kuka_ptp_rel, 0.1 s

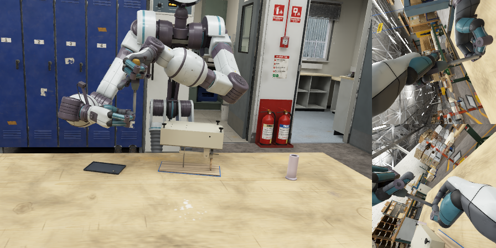R joints 41 26 1 79 103 -71 22, 759 -252 257, -16 99 -3, 98 15 -14, 0, tips 24 50 133, 28 65 136, 9 55 86. L joints 77 3 -63 94 -6 -70 -15, 820 -222 402, 86 35 -36, -40 91 -9, 0, tips 84 -118 98, 31 -46 88, 8 -47 77. Torso joints 517. Base. Camera 1963 -282 532, -95 18 -24, 17 98 6

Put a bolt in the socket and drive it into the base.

R: PTP_REL {A1 -0.06, A2 0.02, A3 0.01, A4 0.17, A5 -0.02, A6 0.04, A7 0.12}
